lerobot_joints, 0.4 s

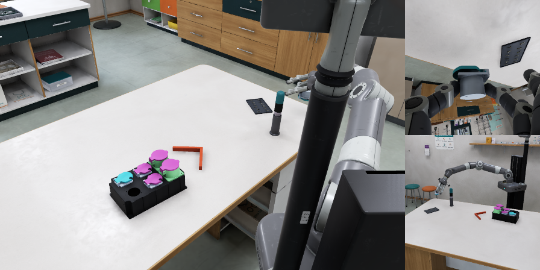R joints 31 68 38 44 -29 44 -109, 957 -182 155, 65 15 -75, 5 97 23, 37, tips 0 -32 176, 30 95 176, 0 29 177, -30 95 176. Torso joints 679. Base. Camera -495 347 915, 82 -2 -57, -2 -100 1
{"j1.pos": 30.7, "j2.pos": 68.0, "j3.pos": 38.4, "j4.pos": 43.6, "j5.pos": -29.1, "j6.pos": 44.2, "j7.pos": -109.0, "grip.pos": 25, "thumb_x.pos": 0.0, "thumb_y.pos": -32.1, "thumb_z.pos": 175.6, "index_x.pos": 30.3, "index_y.pos": 95.2, "index_z.pos": 175.9, "middle_x.pos": 0.0, "middle_y.pos": 28.7, "middle_z.pos": 177.4, "ring_x.pos": -30.3, "ring_y.pos": 95.0, "ring_z.pos": 176.4, "t1.pos": 679.3, "forward.pos": 0.0, "left.pos": 0.0, "turn_left.pos": 0.0}

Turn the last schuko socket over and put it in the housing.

{"j1.pos": 30.7, "j2.pos": 60.8, "j3.pos": 38.0, "j4.pos": 43.1, "j5.pos": -26.9, "j6.pos": 58.1, "j7.pos": -103.5, "grip.pos": 15, "thumb_x.pos": 0.0, "thumb_y.pos": -18.2, "thumb_z.pos": 171.6, "index_x.pos": 30.3, "index_y.pos": 94.9, "index_z.pos": 176.0, "middle_x.pos": 0.0, "middle_y.pos": 9.0, "middle_z.pos": 171.5, "ring_x.pos": -30.3, "ring_y.pos": 95.4, "ring_z.pos": 176.4, "t1.pos": 679.3, "forward.pos": -0.1, "left.pos": 0.0, "turn_left.pos": 0.0}
